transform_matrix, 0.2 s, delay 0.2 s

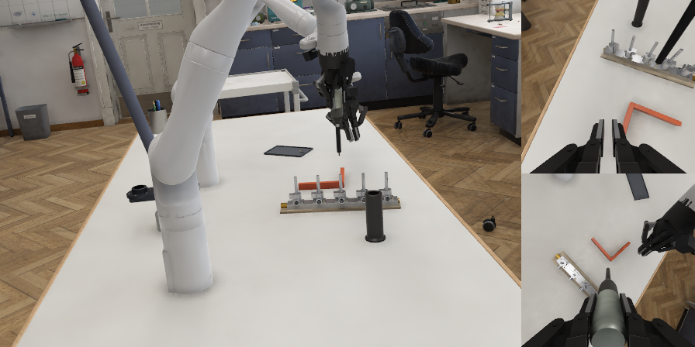R 449 40 291, 5 34 -94, 77 58 25, 32. L 519 229 140, 11 -52 -85, -98 -21 0, 11. Camera 217 -1520 623, 1 95 -31, 99 -4 -10
right matrix: -0.632 0.774 0.047 0.449 0.739 0.582 0.339 0.040 0.235 0.249 -0.940 0.291; gripper: 0.032
left matrix: 0.183 -0.977 0.113 0.519 -0.829 -0.215 -0.516 0.229 0.528 0.001 -0.849 0.140; gripper: 0.011

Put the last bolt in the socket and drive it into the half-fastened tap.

right matrix: -0.631 0.776 0.011 0.370 0.773 0.627 0.094 0.024 0.066 0.068 -0.995 0.299; gripper: 0.022
left matrix: 0.564 -0.781 0.269 0.502 -0.705 -0.625 -0.335 0.268 0.430 0.000 -0.903 0.132; gripper: 0.010
